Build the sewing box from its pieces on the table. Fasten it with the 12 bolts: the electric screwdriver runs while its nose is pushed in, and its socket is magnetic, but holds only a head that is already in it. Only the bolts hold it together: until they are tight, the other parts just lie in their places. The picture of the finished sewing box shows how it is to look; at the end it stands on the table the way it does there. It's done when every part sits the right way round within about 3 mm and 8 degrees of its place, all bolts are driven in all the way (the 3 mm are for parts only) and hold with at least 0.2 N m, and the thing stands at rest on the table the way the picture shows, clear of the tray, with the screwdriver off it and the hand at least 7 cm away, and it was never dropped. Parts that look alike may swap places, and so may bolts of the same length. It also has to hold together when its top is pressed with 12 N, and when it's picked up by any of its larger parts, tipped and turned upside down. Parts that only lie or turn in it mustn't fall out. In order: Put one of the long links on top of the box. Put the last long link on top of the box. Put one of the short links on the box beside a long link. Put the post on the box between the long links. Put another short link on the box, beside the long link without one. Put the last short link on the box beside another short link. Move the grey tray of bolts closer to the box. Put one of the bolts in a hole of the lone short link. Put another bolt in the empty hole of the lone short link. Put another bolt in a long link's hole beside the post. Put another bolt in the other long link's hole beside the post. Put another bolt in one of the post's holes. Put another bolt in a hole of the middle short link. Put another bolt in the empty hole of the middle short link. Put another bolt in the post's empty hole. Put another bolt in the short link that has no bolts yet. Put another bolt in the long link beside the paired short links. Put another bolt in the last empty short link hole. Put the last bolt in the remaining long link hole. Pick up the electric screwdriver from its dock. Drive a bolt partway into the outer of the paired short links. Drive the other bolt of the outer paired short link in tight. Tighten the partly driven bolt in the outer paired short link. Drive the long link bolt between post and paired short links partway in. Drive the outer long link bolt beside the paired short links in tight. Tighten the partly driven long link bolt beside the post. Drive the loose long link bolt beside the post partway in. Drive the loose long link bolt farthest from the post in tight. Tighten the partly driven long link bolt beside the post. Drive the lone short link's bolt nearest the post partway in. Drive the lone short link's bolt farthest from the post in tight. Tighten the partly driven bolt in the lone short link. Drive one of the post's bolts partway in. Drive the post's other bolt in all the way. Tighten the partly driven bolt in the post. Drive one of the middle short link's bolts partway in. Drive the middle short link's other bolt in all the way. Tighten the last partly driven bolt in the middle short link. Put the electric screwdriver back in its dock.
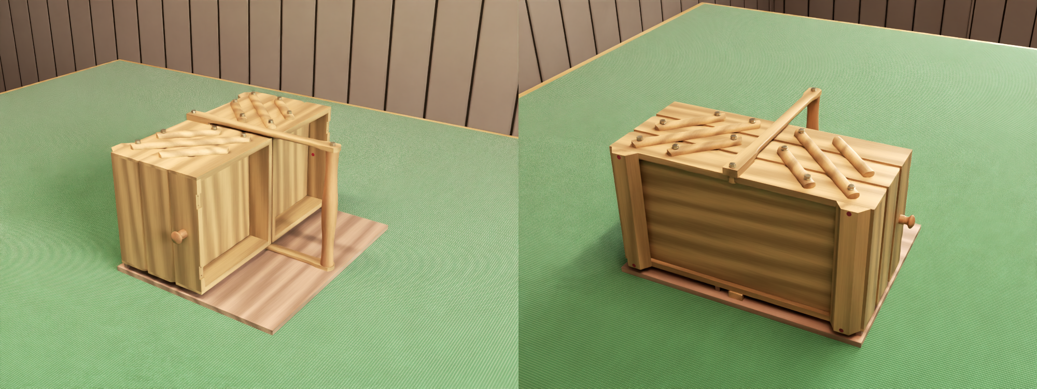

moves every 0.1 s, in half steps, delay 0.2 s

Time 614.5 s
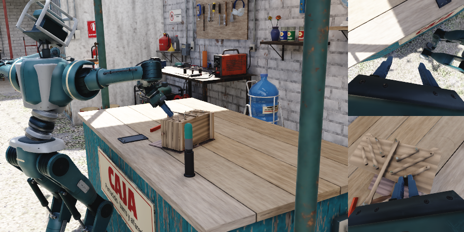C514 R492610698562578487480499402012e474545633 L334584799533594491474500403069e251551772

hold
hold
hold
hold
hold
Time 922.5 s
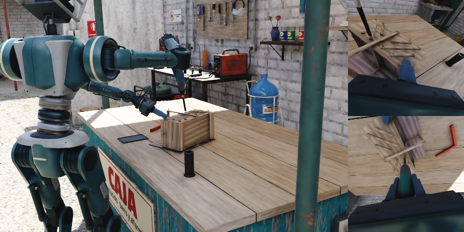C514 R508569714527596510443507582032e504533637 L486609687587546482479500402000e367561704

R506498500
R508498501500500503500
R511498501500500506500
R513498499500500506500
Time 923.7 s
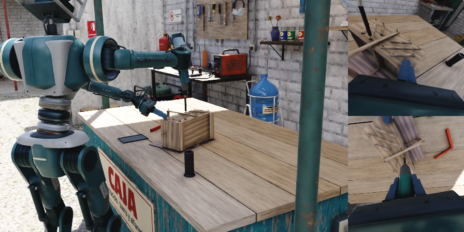C514 R513569714514599510443500582032e504533636 L486609687587546482479500402000e367561704

R503498500500500500500
hold
R500498500
hold
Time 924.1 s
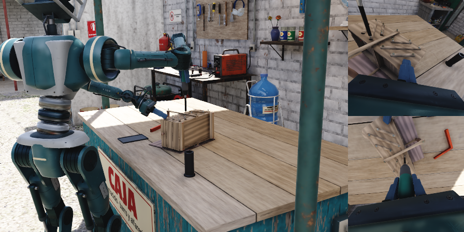C514 R513569714513599509443500582032e504533636 L486609687587546482479500402000e367561704

hold
hold
hold
hold
hold
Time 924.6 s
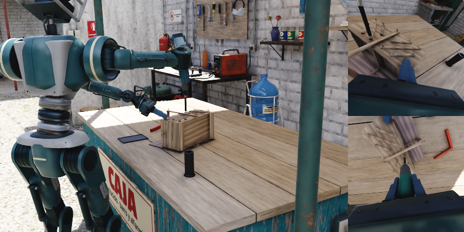C514 R513569714513599510443500582032e504533636 L486609687587546482479500402000e367561704

hold
hold
R500500500
R497500500
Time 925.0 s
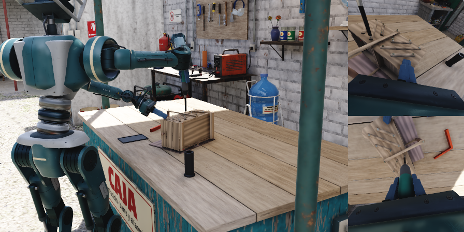C514 R513569714513599510443500582032e504533636 L486609687587546482479500402000e367561704

R497500497
R499500496
R502500496
R503500497
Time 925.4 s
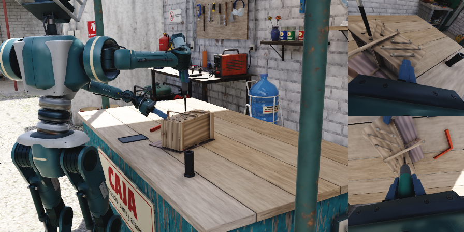C514 R513569714514599510443500582032e505533636 L486609687587546482479500402000e367561704

R506500500
R505500503
R501500504
R500500506
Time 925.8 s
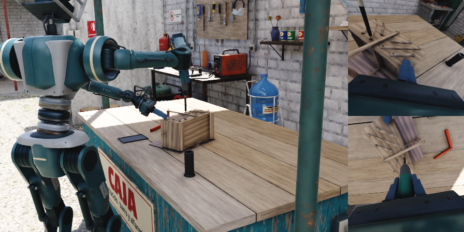C514 R513569714513599510443499582032e505533636 L486609687587546482479500402000e367561704

R498500504
R497500503
R497500500
R497500497
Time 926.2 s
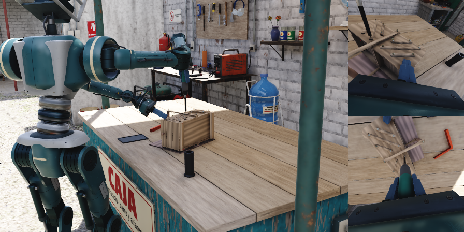C514 R513569714513599509443500582032e504533637 L486609687587546482479500402000e367561704

hold
R502500499
hold
R503500500
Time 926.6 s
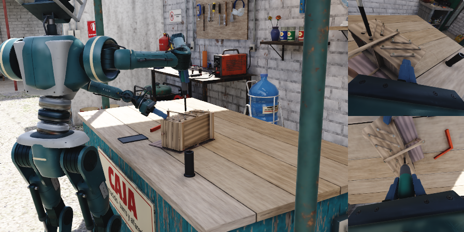C514 R513569714514599510443500582032e505533636 L486609687587546482479500402000e367561704

hold
hold
hold
hold
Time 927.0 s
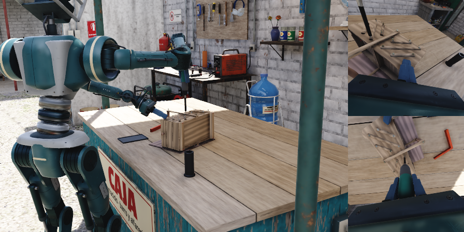C514 R513569714513599510443500582032e505533636 L486609687587546482479500402000e367561704

hold
hold
hold
hold
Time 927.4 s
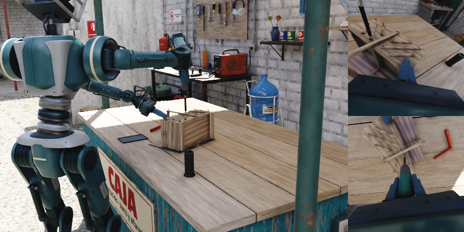C514 R513569714513599510443500582032e505533636 L486609687587546482479500402000e367561704

hold
hold
hold
hold
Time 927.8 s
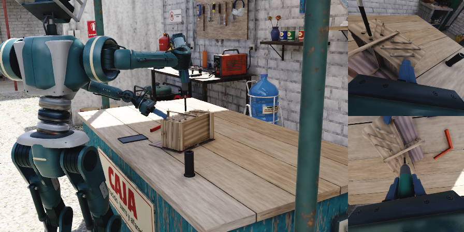C514 R513569714513599510443500582032e505533636 L486609687587546482479500402000e367561704

hold
hold
hold
hold
hold
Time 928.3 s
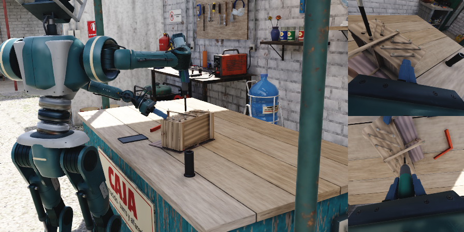C514 R513569714513599510443500582032e505533636 L486609687587546482479500402000e367561704

R500500503
hold
R501500504
R505500503
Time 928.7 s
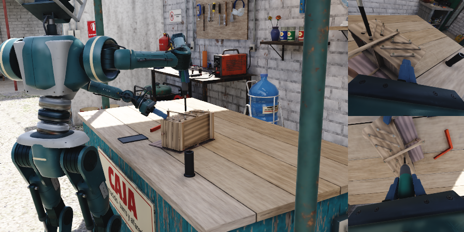C514 R513569714513599509443500582032e504533637 L486609687587546482479500402000e367561704

R506500500
R506500498
R503500495
R500500494
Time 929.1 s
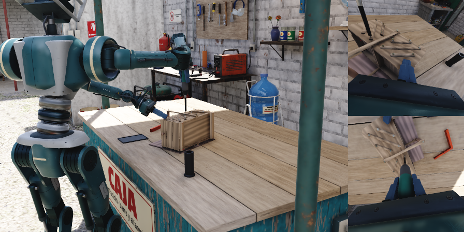C514 R513569714513599509443499582032e504533637 L486609687587546482479500402000e367561704

R497500497
R496500498
R496500501
R495500504
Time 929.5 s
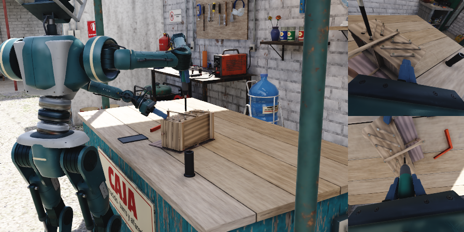C514 R513569714513599510443499582032e505533636 L486609687587546482479500402000e367561704

R498500504
R500500506
R503500503
R503500500
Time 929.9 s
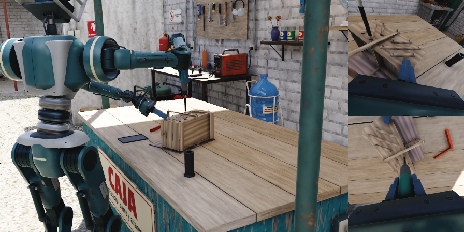C514 R513569714514599509443500582032e504533637 L486609687587546482479500402000e367561704

hold
R502500499
hold
R500500500
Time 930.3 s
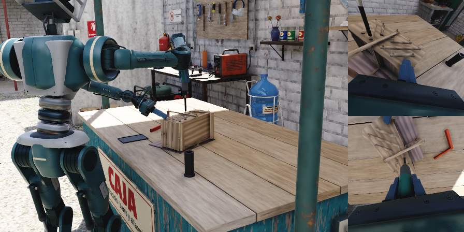C514 R513569714513599509443500582032e504533636 L486609687587546482479500402000e367561704

hold
R500500500
hold
hold
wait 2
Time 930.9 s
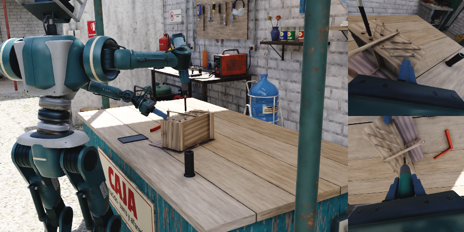C514 R513569714513599510443500582032e505533636 L486609687587546482479500402000e367561704

hold
hold
hold
hold
hold
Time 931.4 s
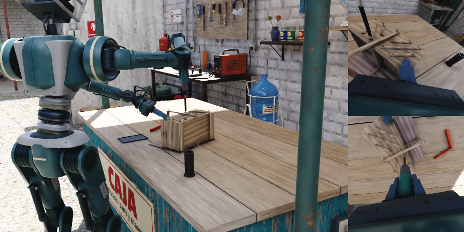C514 R513569714513599510443500582032e505533636 L486609687587546482479500402000e367561704

R500504500
R500506500
R501510502
R501512502
R501512502
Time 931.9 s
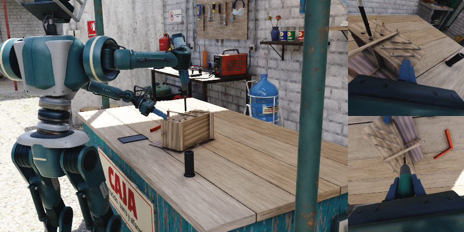C514 R513570714514599510443500582032e505534636 L486609687587546482479500402000e367561704

R501512502
hold
hold
R500510500
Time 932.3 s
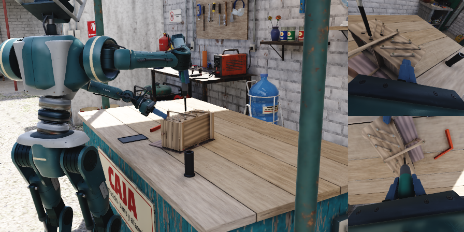C514 R513570714514599510443500582032e504534636 L486609687587546482479500402000e367561704

hold
hold
R501510502
hold
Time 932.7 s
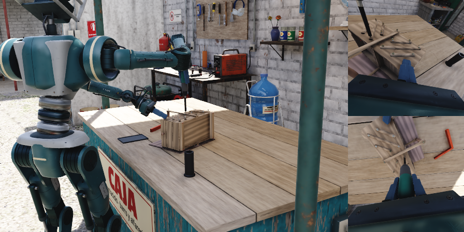C514 R513570714514599510443500582032e505534636 L486609687587546482479500402000e367561704

R501510502
hold
R501512502
hold
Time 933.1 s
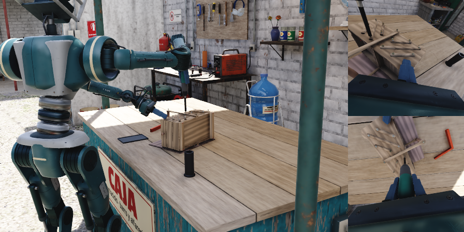C514 R513571714514599510443500582032e505534636 L486609687587546482479500402000e367561704

hold
R503510500
hold
hold
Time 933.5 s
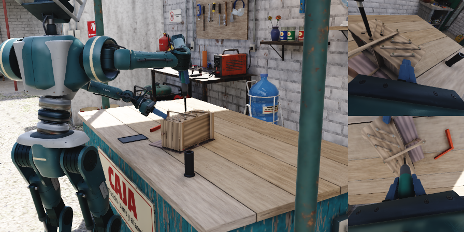C514 R513571714514599510443500582032e505534636 L486609687587546482479500402000e367561704

R503508500
R501500502
R501492502
R501494502
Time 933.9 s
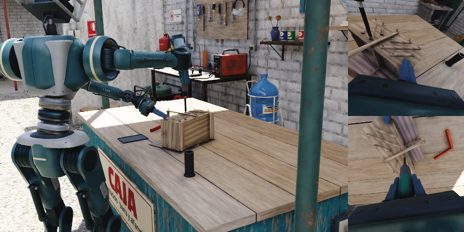C514 R513570714513599510443500582032e505534636 L486609687587546482479500402000e367561704

hold
hold
hold
hold
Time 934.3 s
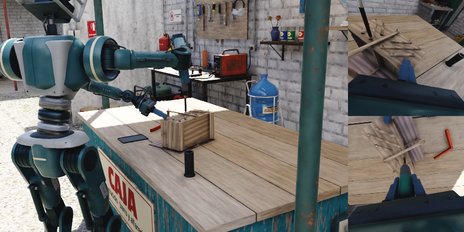C514 R513570714513599509443500582032e505534636 L486609687587546482479500402000e367561704

hold
hold
R500492500
R501478502
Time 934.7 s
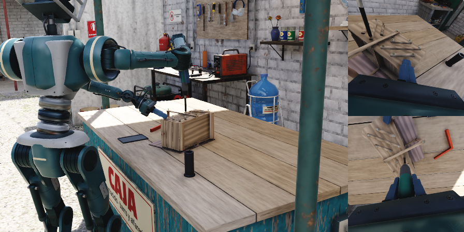C514 R513570714513599509443500582032e505534636 L486609687587546482479500402000e367561704

R503466500
R506468500
R518478503
R545488503
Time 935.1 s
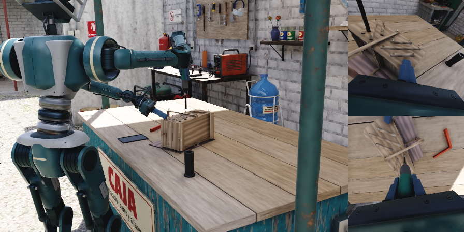C514 R514565714514599510443500582032e504532637 L486609687587546482479500402000e367561704

R571496502
R590500503
R593502506500500500500
R586502507
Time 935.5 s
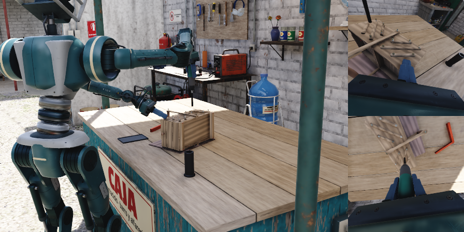C514 R527564715513599510443500582032e504530639 L486609687587546482479500402000e367561704

R573502508
R552502505
R531500502
R514498501
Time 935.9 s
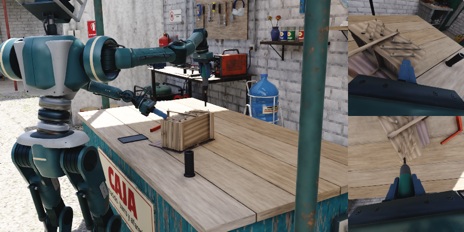C514 R542565716513599510443499582032e500527645 L486609687587546482479500402000e367561704

hold
hold
hold
hold
hold
